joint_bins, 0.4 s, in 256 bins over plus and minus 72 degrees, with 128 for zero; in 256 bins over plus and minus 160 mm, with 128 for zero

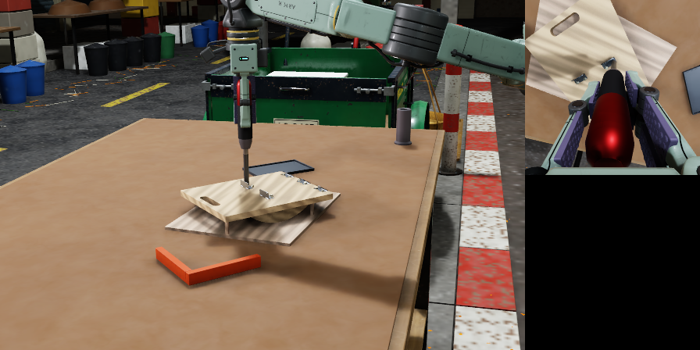R joints -49 105 84 70 79 101 -40, 818 139 188, -1 2 -100, 31 -95 -2, 29. Torso joints 610. Base. Camera 386 1511 483, 27 -92 -28, -96 -27 -2

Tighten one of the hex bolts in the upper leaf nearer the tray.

128 128 128 128 128 128 128 32 128 128 128 128
